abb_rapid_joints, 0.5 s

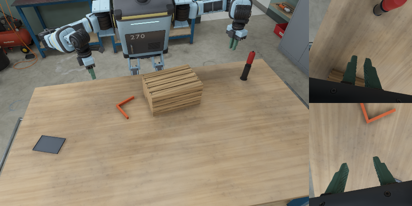R joints 108 65 -67 117 95 -106 -59, 429 -331 266, -1 0 -100, 94 35 -1, 52. L joints 105 96 -66 117 98 -102 132, 340 500 267, 1 0 -100, 94 35 0, 16. Torso joints 421. Base. Camera 1332 -90 931, -68 7 -73, 15 99 -4
T_ROB_R: MoveAbsJ [108.3,65.3,-67.0,116.8,95.2,-106.3,-58.5], vmax, fine, tool0;
T_ROB_R: g_MoveTo 52.2;
T_ROB_L: MoveAbsJ [105.0,96.5,-65.7,117.5,97.8,-101.7,132.4], vmax, fine, tool0;
T_ROB_L: g_MoveTo 15.8;
Set_torso [420.5];
Set_base [0.0,0.0,0.0];

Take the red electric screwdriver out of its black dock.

T_ROB_L: MoveAbsJ [103.4,98.4,-65.2,108.9,96.2,-101.5,121.9], vmax, fine, tool0;
T_ROB_L: g_MoveTo 61.6;
Set_base [0.0,0.2,0.0];
